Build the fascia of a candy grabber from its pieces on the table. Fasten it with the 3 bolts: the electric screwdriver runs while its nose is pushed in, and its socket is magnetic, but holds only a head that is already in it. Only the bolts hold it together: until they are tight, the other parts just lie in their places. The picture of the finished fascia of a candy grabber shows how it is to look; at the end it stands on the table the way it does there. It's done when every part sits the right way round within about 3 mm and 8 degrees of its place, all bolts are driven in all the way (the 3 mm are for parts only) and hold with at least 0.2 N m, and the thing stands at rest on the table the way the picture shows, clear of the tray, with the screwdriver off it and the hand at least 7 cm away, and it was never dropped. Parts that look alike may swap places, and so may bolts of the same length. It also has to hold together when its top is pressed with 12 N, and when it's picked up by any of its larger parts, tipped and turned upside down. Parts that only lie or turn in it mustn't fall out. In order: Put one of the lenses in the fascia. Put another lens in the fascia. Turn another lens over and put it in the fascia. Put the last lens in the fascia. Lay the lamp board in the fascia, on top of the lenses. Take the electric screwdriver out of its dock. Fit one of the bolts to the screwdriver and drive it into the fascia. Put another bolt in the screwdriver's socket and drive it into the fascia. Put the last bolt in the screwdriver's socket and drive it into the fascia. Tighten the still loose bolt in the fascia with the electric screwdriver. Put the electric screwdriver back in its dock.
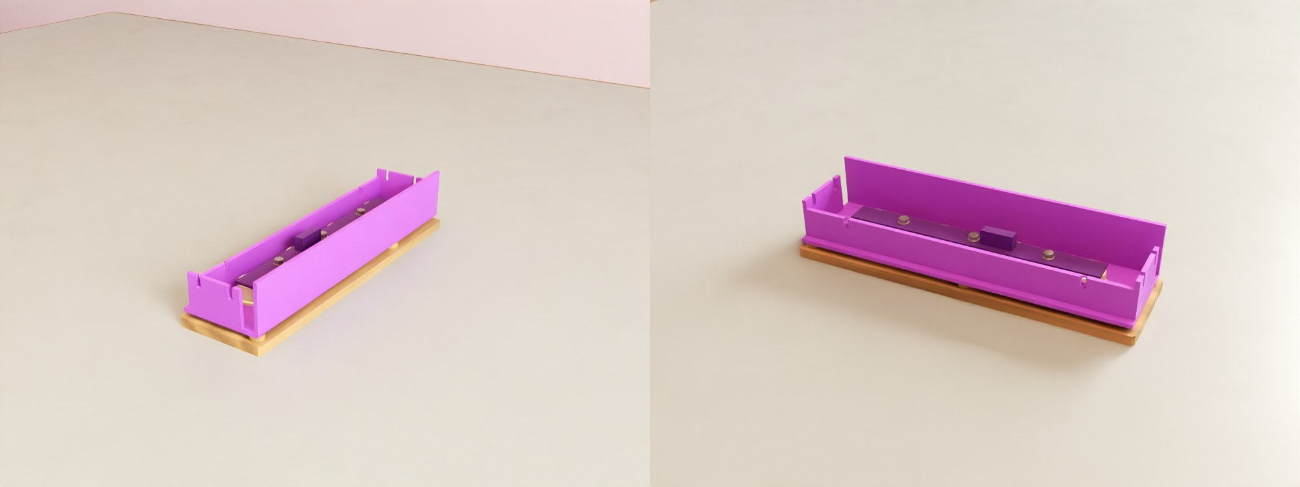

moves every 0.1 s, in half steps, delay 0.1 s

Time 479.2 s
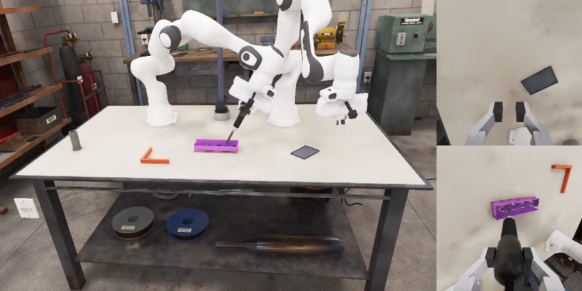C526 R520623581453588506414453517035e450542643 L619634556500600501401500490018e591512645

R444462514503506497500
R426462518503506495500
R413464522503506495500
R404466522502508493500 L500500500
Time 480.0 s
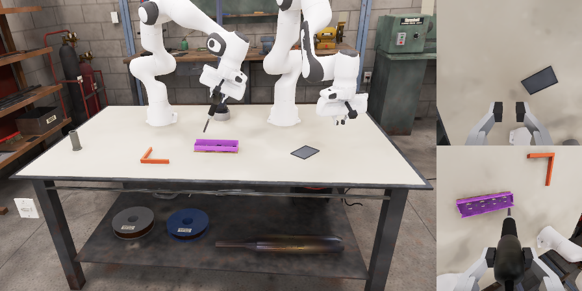C526 R486609589461591511412460524035e424516663 L619634556500600501401500490018e591512645

R402480520500508494500
R404480520501508496500
R404480520501508496500
R403478516500508494500
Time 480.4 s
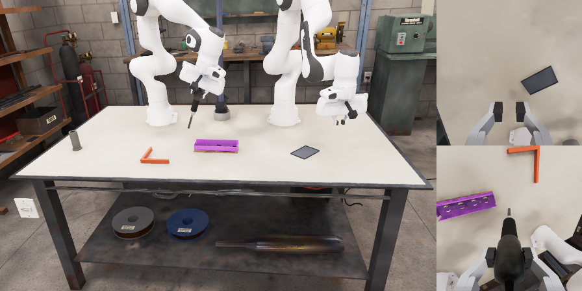C526 R465605594467593513411464529035e415510678 L619634556500600501401500490018e591512645

R401480515500510494500
R402480506500510494500
R404480497499508494500
R403482485499508494500
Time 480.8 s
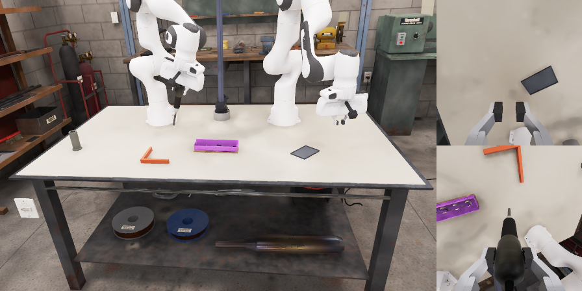C526 R441601596474595515411470535035e408508690 L619634556500600501401500490018e591512645

R403486477499508494500
R404486470499508494500
R405482468497508495500
R404482470497508495500
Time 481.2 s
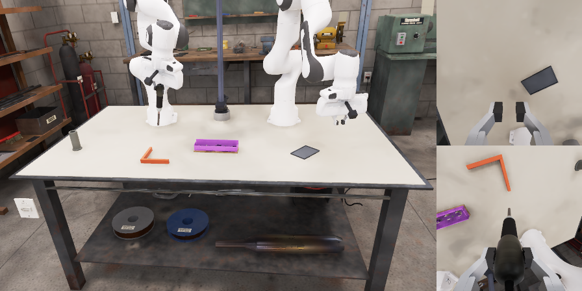C526 R423599591479597515412475540035e405508693 L619634556500600501401500490018e591512645

R401488475497508497500
R401492482497508497500
R402492485495506497500
R399490492495506497500
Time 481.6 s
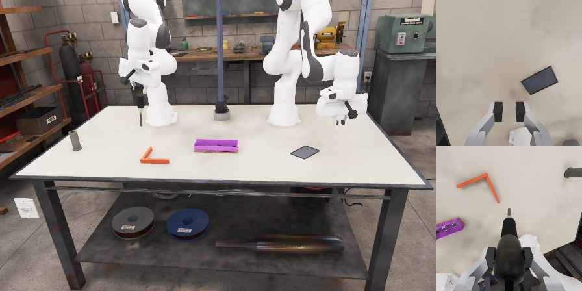C526 R402597587484598514413479546035e402508694 L619634556500600501401500490018e591512645

R399488499497508497500
R400490504497508495500
R401492508495506497500
R401494515495506497500
